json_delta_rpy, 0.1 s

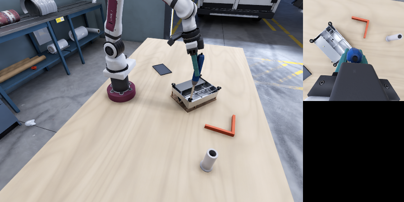R 415 -32 249, 34 -1 -94, 1 -100 1, 29. Camera 400 -648 591, -23 71 -66, 95 30 0

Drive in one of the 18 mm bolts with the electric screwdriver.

{"arm": {"position": {"x": -0.9, "y": -0.4, "z": 0.0}, "rotation": {"roll": 0.3, "pitch": -0.1, "yaw": 0.0}, "grip": 0.01}}
